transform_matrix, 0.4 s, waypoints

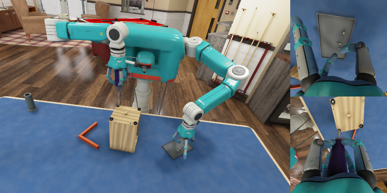R 401 -101 336, -2 2 -100, 49 -87 -3, 25, tips 0 -19 123, 18 0 123, 0 19 122, -19 0 123. L 456 252 51, -1 0 -100, -1 100 0, 11, tips 0 12 111, 93 0 111, 0 -12 111, -96 0 109. Base. Camera 1038 39 695, -83 -1 -55, -9 99 11
right matrix: 0.871 0.491 -0.020 0.401 0.491 -0.871 0.020 -0.101 -0.008 -0.027 -1.000 0.336; gripper: 0.025; thumb: 0.000 -0.019 0.123; index: 0.018 0.000 0.123; middle: 0.000 0.019 0.122; ring: -0.019 0.000 0.123
left matrix: -1.000 -0.007 -0.006 0.456 -0.007 1.000 -0.002 0.252 0.006 -0.002 -1.000 0.051; gripper: 0.011; thumb: 0.000 0.012 0.111; index: 0.093 0.000 0.111; middle: 0.000 -0.012 0.111; ring: -0.096 0.000 0.109
base: 0.000 0.000 0.000

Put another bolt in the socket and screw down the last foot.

right matrix: 0.871 0.491 -0.022 0.400 0.491 -0.871 0.018 -0.102 -0.011 -0.026 -1.000 0.332; gripper: 0.010; thumb: -0.001 0.001 0.112; index: -0.010 -0.004 0.106; middle: -0.003 -0.007 0.106; ring: 0.011 -0.004 0.103
left matrix: -1.000 -0.006 -0.007 0.456 -0.006 1.000 -0.002 0.252 0.007 -0.002 -1.000 0.051; index: 0.096 0.000 0.108
